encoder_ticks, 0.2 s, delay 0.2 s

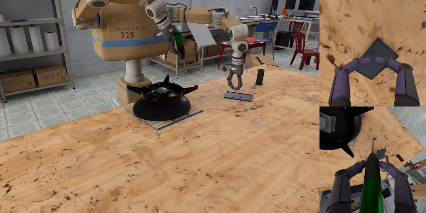R joints 117 0 -97 89 -51 14 65, 391 108 273, 12 52 -84, -60 72 36, 26, tips 0 -22 146, 0 21 146. L joints 93 34 -112 55 -73 13 105, 483 398 53, -1 -1 -100, -99 15 1, 6, tips 0 11 130, 0 -11 131. Torso joints 460. Base. Camera 1399 -517 542, -81 41 -43, 45 89 0
3378,2046,950,3060,1470,2212,2793,26,0,-22,146,0,21,146,3110,2433,776,2678,1215,2197,3240,6,0,11,130,0,-11,131,460,0,0,2048

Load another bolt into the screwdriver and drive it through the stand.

3380,2047,950,3060,1469,2213,2793,12,0,6,133,0,-17,125,3102,2434,778,2683,1222,2186,3246,6,0,11,130,0,-11,131,460,0,0,2048
